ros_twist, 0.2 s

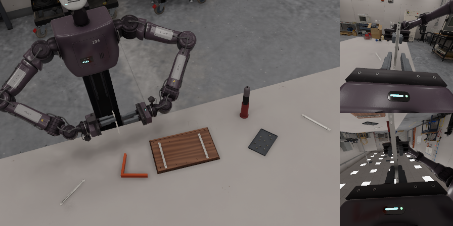R 451 -11 997, 0 100 0, -100 0 -1, 9. L 451 45 962, 0 -100 1, -100 0 0, 24. Base. Camera 1666 -96 2324, -64 19 -75, 37 93 -7

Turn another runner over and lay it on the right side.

right_twist: {linear: {x: 0.000, y: 0.000, z: 0.000}, angular: {x: 0.00, y: 0.00, z: 0.00}}
right_gripper: {position: 0.000}
left_twist: {linear: {x: 0.000, y: -0.086, z: -0.003}, angular: {x: 0.00, y: 0.00, z: 0.00}}
left_gripper: {position: 0.024}
cmd_vel: {linear: {x: 0.000, y: 0.000}, angular: {z: 0.00}}
